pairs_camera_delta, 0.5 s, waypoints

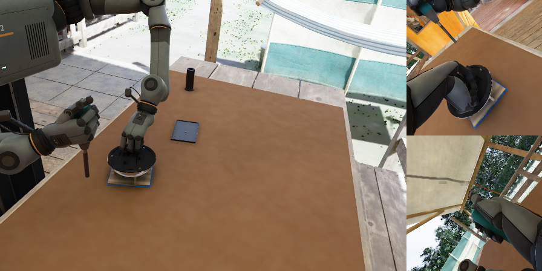R -258 -78 791, 47 -69 54, 86 21 -47, 0, tips 69 94 78, 24 36 85, 6 25 70, -12 22 63. L -236 51 1071, -17 85 50, 28 -45 85, 0, tips 17 -38 107, 24 -53 109, 6 -44 67, -13 -42 59. Base. Camera 1478, 10 -83 -55

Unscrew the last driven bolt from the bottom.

R: position x=+0 y=-1 z=+0 rotation rx=-0.3 ry=-0.1 rz=+0.1 thumb thumb_x=-3 thumb_y=+1 thumb_z=+1 index index_x=+0 index_y=-1 index_z=-6 middle middle_x=+0 middle_y=+1 middle_z=-5 ring ring_x=+0 ring_y=+2 ring_z=-6 | L: position x=-1 y=-1 z=+2 rotation rx=+2.0 ry=-17.2 rz=-11.8 thumb thumb_x=+1 thumb_y=-3 thumb_z=-1 index index_x=+0 index_y=+3 index_z=-2 middle middle_x=+0 middle_y=-1 middle_z=-2 ring ring_x=+0 ring_y=-1 ring_z=-2
